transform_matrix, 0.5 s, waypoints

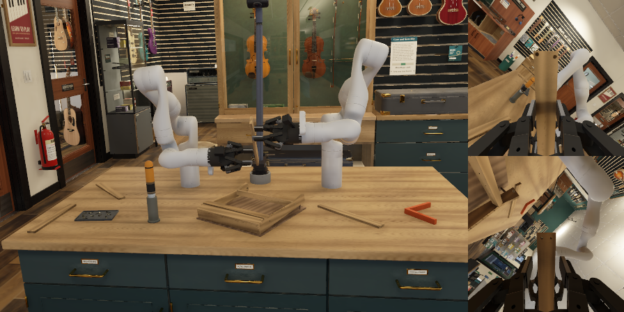R 379 -17 219, 0 100 0, -70 0 71, 43. L 493 44 333, 0 -100 0, -70 0 71, 31. Camera 2002 176 633, -96 -14 -24, -14 99 -4
right matrix: -0.710 -0.704 -0.002 0.379 0.001 -0.004 1.000 -0.017 -0.704 0.710 0.003 0.219; gripper: 0.043
left matrix: 0.710 -0.704 0.001 0.493 -0.001 -0.003 -1.000 0.044 0.704 0.710 -0.003 0.333; gripper: 0.031

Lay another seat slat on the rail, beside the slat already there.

right matrix: -0.705 -0.710 0.000 0.379 0.000 0.000 1.000 -0.001 -0.710 0.705 0.000 0.219
left matrix: 0.704 -0.710 0.002 0.493 -0.003 -0.005 -1.000 0.045 0.710 0.704 -0.005 0.333; gripper: 0.022
